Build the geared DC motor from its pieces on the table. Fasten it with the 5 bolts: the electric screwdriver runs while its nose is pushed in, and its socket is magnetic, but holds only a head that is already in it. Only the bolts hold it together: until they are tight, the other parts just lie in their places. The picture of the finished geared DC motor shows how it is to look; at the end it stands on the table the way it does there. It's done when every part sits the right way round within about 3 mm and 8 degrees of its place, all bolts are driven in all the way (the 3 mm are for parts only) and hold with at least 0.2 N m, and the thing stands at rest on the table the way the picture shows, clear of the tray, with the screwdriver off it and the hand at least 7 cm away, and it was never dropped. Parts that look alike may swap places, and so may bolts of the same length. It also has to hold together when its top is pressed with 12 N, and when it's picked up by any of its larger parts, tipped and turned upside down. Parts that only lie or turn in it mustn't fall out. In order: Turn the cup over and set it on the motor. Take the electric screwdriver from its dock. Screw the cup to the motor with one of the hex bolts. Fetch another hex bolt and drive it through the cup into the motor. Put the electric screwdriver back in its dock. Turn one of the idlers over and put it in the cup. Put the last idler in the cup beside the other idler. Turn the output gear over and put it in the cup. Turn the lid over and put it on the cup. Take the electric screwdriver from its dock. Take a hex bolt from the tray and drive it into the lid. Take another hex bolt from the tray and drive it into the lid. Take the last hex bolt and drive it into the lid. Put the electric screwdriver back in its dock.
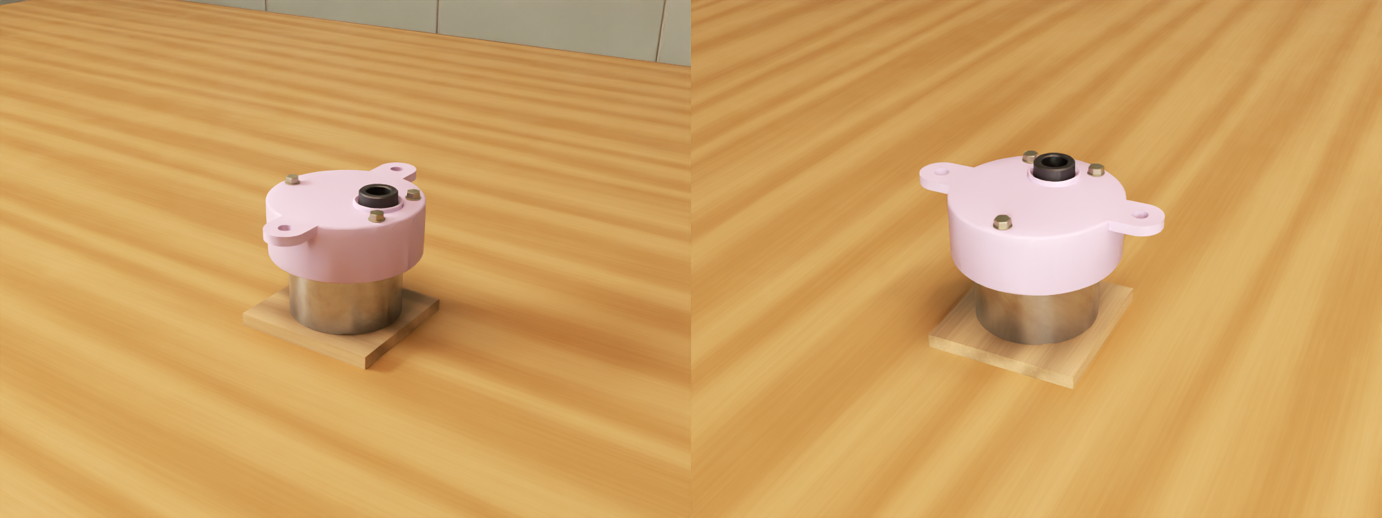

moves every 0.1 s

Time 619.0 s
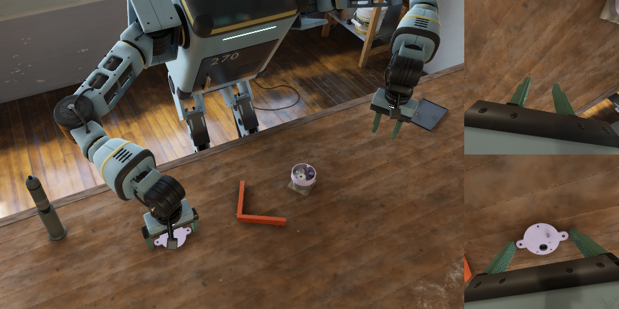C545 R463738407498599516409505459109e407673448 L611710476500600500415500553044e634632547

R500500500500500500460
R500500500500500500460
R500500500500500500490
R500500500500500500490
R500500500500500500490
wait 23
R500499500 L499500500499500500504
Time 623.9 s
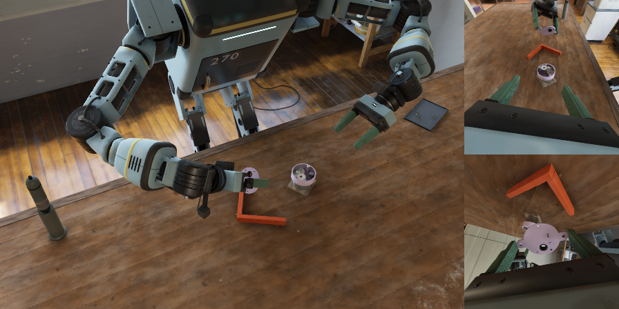C545 R515710434565558549425539553100e413680447 L579702464425550456462522590085e641660561

R528490515515509493500 L486495495484505509500
R528490515515508494500e507510501 L486495495484505509500
R527490514515508494500 L485494495485505509500
R526490513516508494500 L485495496485504509500
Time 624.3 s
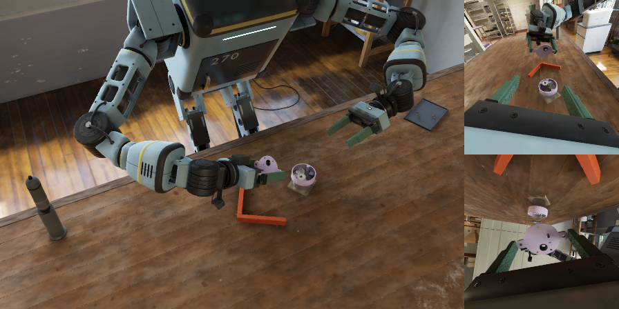C545 R527706440576540551436531570100e417685448 L572699461416528453465538586085e639671561

R526490514516507493500 L486495496484504508500e493524497
R526489514516507493500 L486495496484504508500
R526489513516507494500 L483495494484504509500
R526489513516507494500e511514503 L479496493486504509500
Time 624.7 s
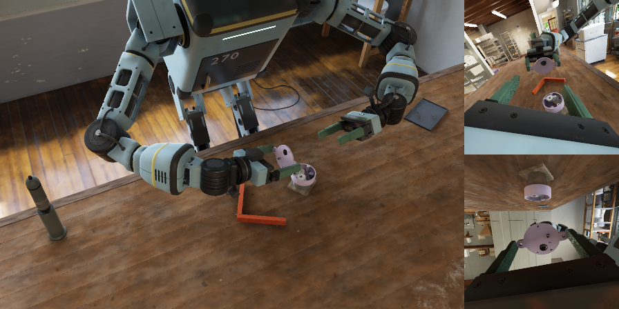C545 R538701446584520550446518583100e421692450 L565698459411507454464553577085e636682559

R526489513516507494500 L476497491490503506500
R526490513516506494500 L476498490495501502500
R522491510513505495500 L479499491
R517493508510505496500 L484500492
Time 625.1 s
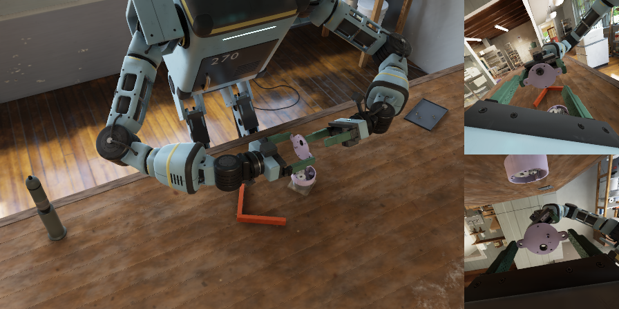C545 R549697451589503545455503589100e427699452 L556697455410500455464557574085e631689553

R509496505506503497500 L491500495500500500500e498499492
hold
R500500500
hold
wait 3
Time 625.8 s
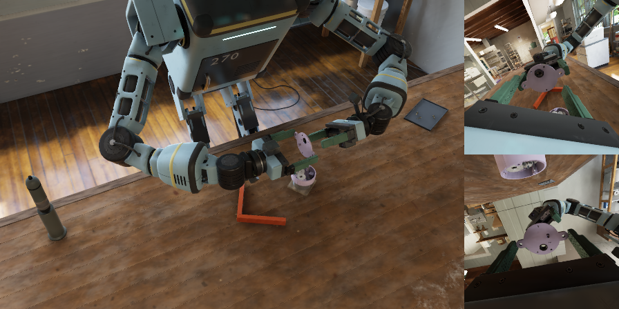C545 R550696452590500544456500590101e428701453 L554697454410500455464557574085e631688551

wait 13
L497500499
L492500497500501501495
L489499496
L490499495500500500496
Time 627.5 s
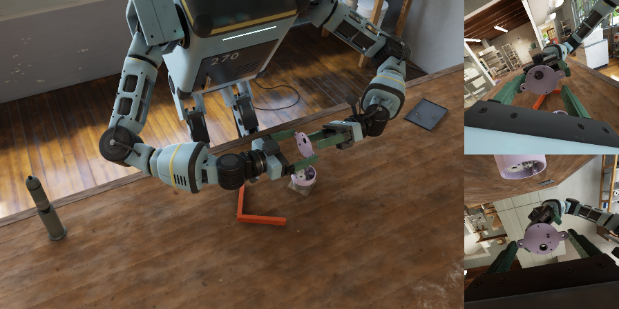C545 R550697452590500544456500590101e428701453 L552697453410500456464557574080e630689549

L491500496
L493500497
L495500498
hold
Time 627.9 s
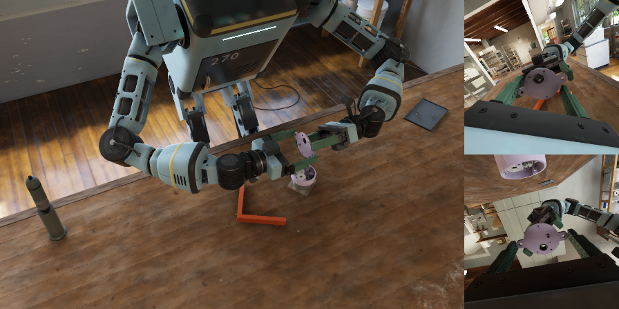C545 R550697452590500544456500590101e428701453 L549697452410500456464557574076e629690546

hold
L501500500500500500460
L501500500500500500460
L500500500500500500460
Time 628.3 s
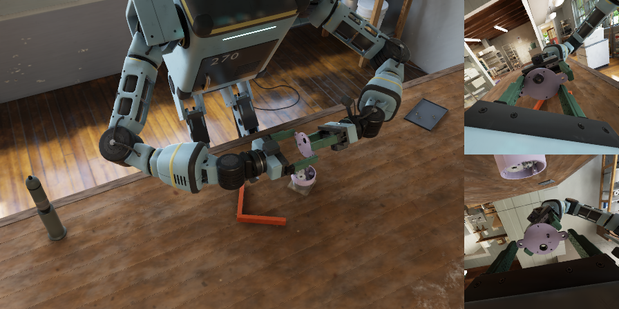C545 R550697452590500544456500590101e428701453 L549697452410500456464557574068e629690546

L500500500500500500490
L500500500500500500490
L500500500500500500490
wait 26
R500500500500500500514
hold
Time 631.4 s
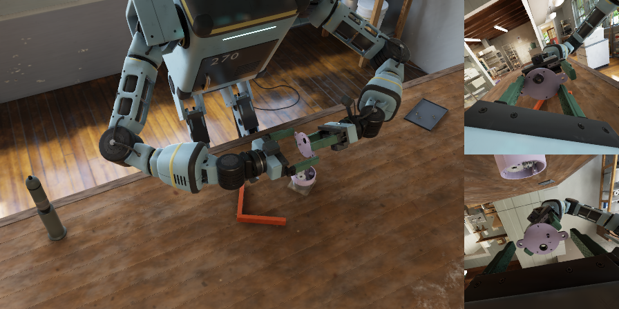C545 R550697452590500544456500590110e428701453 L549697451410500456464557574067e629690546

hold
R496500498
R489500495e490496500
R478501490
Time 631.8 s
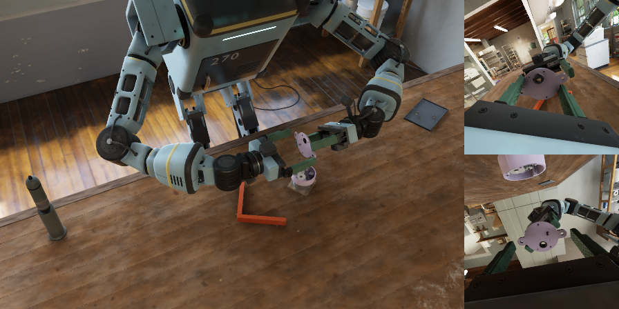C545 R547697451590500544456500590110e426700453 L549697452410500456464557574067e629690546

R468501485500500501500
R465502485498500505500e474492506 L500501500502500498500
R468503487495500510500 L501503500506499494500
R474505492493500514500 L502505500509498490500
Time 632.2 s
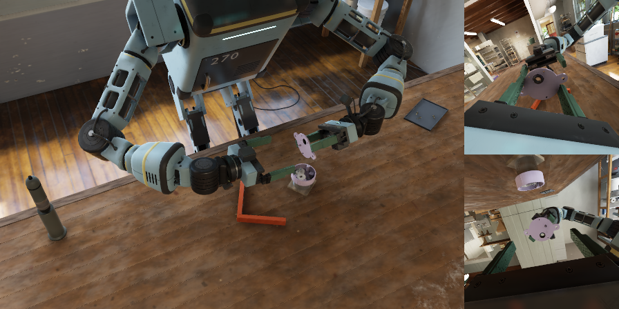C545 R533698444590511543457500590110e415696455 L549698451411508455466555577067e630687546

R481506496493500516500 L502507501512498488500
R484507497493500516500 L503507501513498487500
R484507497492499516500 L504507501513498486500
R484506498492499516500 L504507501513497486500e504451486
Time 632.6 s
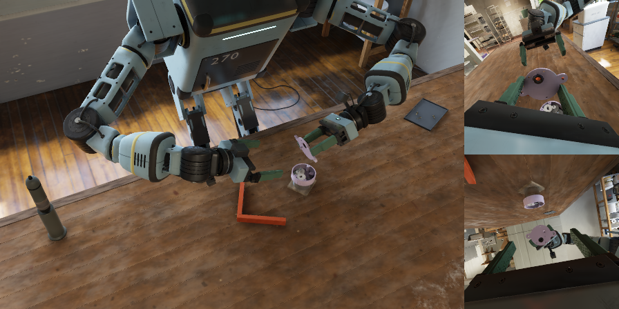C545 R525701443583537541456500590110e409685452 L550701452416533456473545585067e634670542

R484505498492500516500 L504507501513497486500
R483506498492500517500 L504506502513498486500
R483506497492500517500e496477495 L504506502513497486500
R483506497493500516500 L504507501513496486500
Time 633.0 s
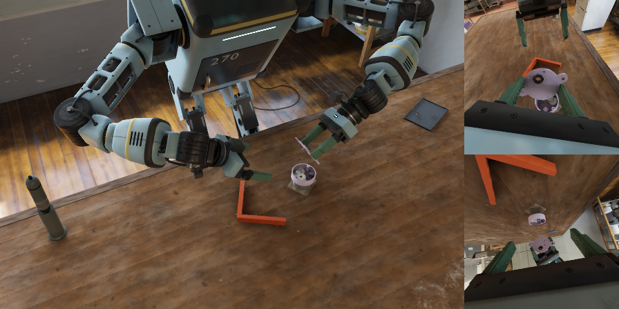C545 R518703442571561535456500590110e406675449 L552704453427557462477532592067e632649536

R483505498493500516500 L504506501512496486500
R483506497492500517500 L505506502512496486500
R483505497492500517500 L505505502512496486500
R482505497492500516500 L505505502512496485500
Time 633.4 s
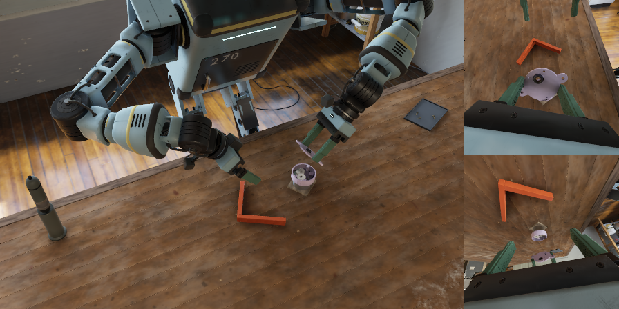C545 R510706441554580526456500590110e407669448 L554706453443577470477520595067e624631529

R482504496492500516500 L505505502511495485500
R482504496493500516500 L506505503511495485500e476476486
R483504497493500517500 L506505503510495485500e481486487
R483504497492499517500 L506505502510494485500e482492487
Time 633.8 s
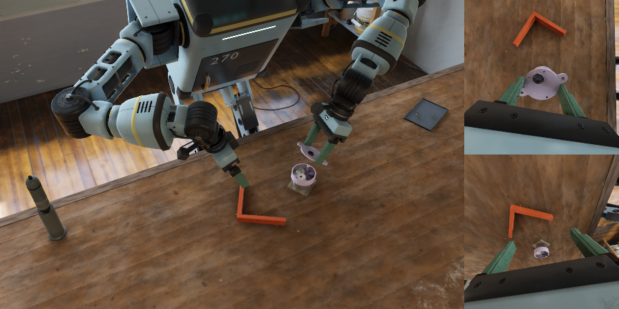C545 R503707439533593516456500590110e409665446 L556708455464591480472510596067e614621522

R482503497492499516500 L505504502510494485500e483495487
R481503497493500516500 L505504503510494485500e484500486
R482502496492500516500 L506503502509494485500e485502486
R484503497493500515500e510489494 L506507503510494486500e485507484
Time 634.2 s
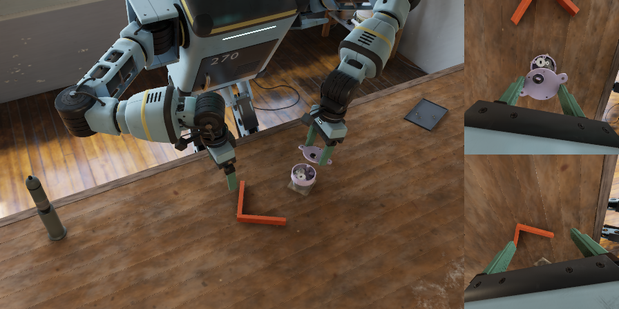C545 R495709437510599504456500590110e412662444 L559710456487599492465503594067e607620516

R487501497494500513500 L505510503509495486500
R491500498496500508500 L504515502507496489500
L502516501
L500513501501500499500
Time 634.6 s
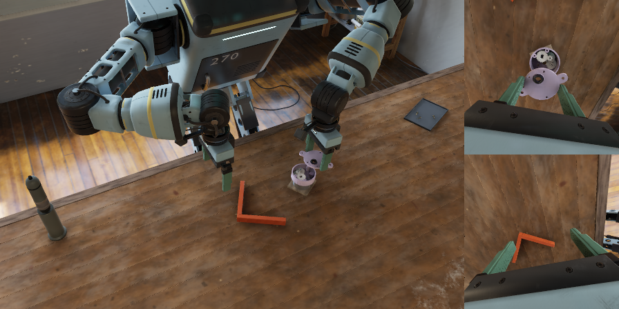C545 R491709437500600500456500590110e414659442 L560717456499600501460499592067e601623510

hold
L500501500500500500500
hold
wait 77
L498501499
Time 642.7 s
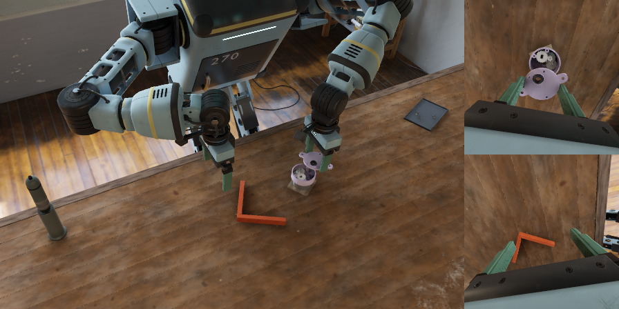C545 R492709437500600500456500590110e415659442 L560717456499600501461499592067e600623510

L492503497500500499500
L486505495
L483507493
L485509493
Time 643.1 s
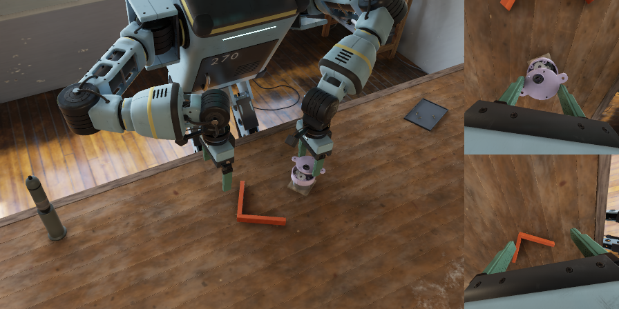C545 R492709437500600500456500590110e415659442 L554720454500600501461499592067e596625506

L490511496
L496509498500500500500
L499505500
hold
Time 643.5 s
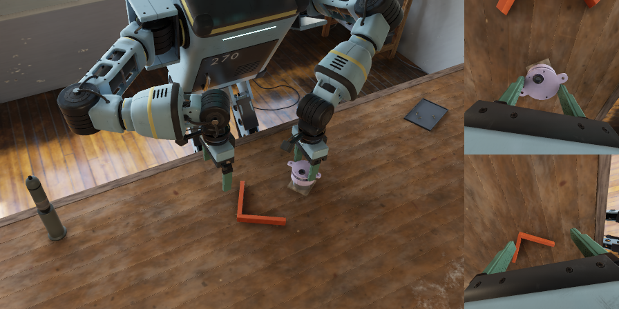C545 R492709437500600500456500590110e415659442 L553723453500600501461499592067e594628504

hold
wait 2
L500501500
L501503500
L501505500
